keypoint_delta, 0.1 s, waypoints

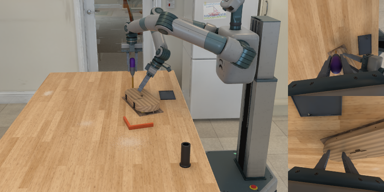R -28 725 2009, -53 85 7, -13 0 -99, 50. L -78 621 2061, 0 100 0, 100 0 4, 34. Base. Camera 1562, 0 36 93, 100 1 0

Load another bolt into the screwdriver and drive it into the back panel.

R500500500500500500500500500 L500498499490499499510499500 B500500500
